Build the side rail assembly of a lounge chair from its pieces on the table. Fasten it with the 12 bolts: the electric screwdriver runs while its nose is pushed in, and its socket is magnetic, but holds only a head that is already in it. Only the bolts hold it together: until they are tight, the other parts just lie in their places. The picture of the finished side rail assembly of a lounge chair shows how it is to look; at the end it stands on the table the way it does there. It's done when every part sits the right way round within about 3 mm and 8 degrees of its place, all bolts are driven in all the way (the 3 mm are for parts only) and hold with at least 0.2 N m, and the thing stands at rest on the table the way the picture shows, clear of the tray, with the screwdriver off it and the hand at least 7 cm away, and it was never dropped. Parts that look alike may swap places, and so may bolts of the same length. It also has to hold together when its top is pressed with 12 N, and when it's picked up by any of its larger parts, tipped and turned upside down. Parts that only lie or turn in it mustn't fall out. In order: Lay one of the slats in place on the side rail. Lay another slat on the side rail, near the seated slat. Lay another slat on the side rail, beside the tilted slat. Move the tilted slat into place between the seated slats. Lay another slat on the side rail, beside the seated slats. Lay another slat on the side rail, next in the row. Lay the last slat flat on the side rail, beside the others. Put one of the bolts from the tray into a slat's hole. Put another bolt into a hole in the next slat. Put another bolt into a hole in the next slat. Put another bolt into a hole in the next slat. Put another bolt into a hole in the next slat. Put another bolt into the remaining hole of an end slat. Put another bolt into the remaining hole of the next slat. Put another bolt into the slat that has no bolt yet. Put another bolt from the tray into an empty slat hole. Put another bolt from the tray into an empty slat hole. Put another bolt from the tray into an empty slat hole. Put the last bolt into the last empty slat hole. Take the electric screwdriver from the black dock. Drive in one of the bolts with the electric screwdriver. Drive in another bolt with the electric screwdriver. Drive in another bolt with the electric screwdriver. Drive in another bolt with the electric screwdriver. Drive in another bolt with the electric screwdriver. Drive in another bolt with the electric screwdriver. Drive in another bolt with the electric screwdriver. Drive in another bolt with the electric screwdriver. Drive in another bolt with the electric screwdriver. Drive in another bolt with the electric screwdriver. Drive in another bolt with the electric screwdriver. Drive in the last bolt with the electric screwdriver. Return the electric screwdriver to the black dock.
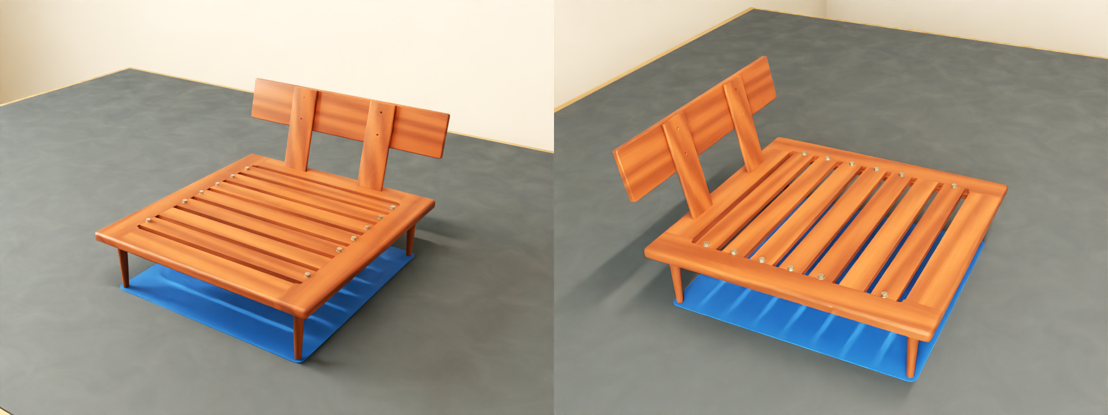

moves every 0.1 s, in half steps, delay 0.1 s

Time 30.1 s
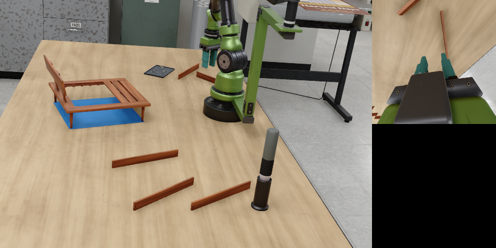C523 R550664796500600500569500572036e543558738

R564546506500494500500e474528549
R535554502e472530546
R516552501
R512538505e484522531
R513520512
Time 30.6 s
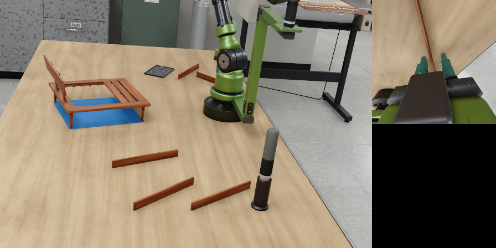C523 R563677797500600500567500574036e537565750

R513506516e489514517
R511500512
hold
hold
hold
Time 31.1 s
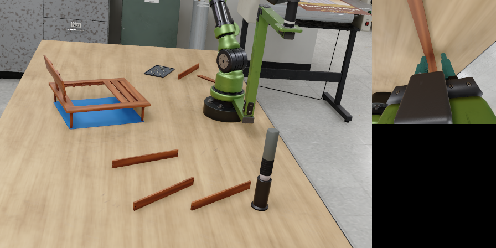C523 R565679800500600500567500574036e536567753

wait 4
R495502498
R487508493e485504497
R485512492502498499500
R490514494e481510503
R496512497
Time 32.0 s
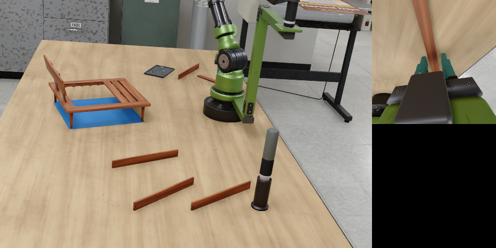C523 R563681799500600501566499575036e533568752

R499508498
hold
hold
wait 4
R502498499
Re491504500
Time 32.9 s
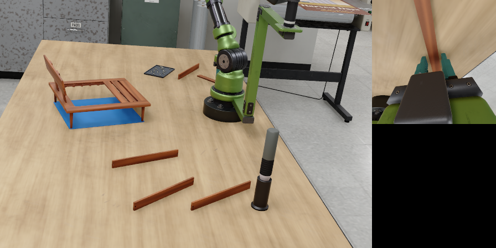C523 R563682798500600501566499575036e532569753

R502498499
hold
hold
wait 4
R500500500499500498464
hold
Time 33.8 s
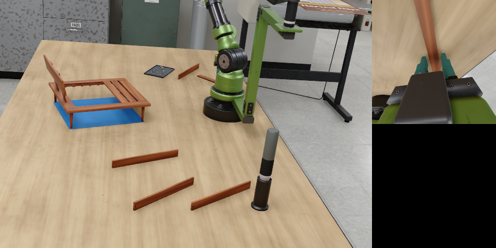C523 R563682798501600500566499575036e531569753

hold
hold
hold
hold
hold
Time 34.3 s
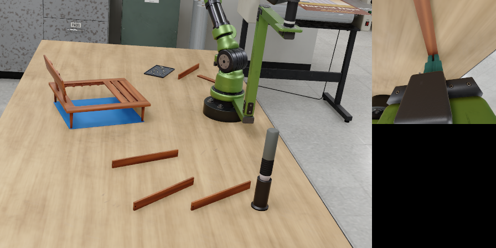C523 R563682798501600500566499575000e530569753

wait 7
R500500500500500500518
hold
hold
hold
hold
hold
